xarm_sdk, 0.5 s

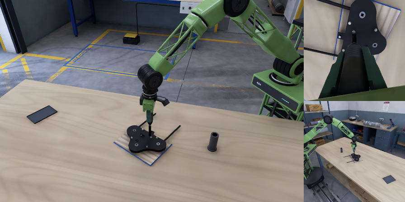R 977 5 153, 1 -1 -100, 55 83 -1, 30. Base. Camera 1352 837 923, -34 -74 -59, -91 42 0
arm.set_servo_cartesian([976.8, 4.7, 153.4, -179.7, 0.7, 146.5])
arm.set_gripper_position(246)
base.move(0.0, 0.0, 0.0)

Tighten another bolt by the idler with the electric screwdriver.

arm.set_servo_cartesian([970.2, 8.3, 152.9, -179.7, 0.7, 146.6])
arm.set_gripper_position(125)
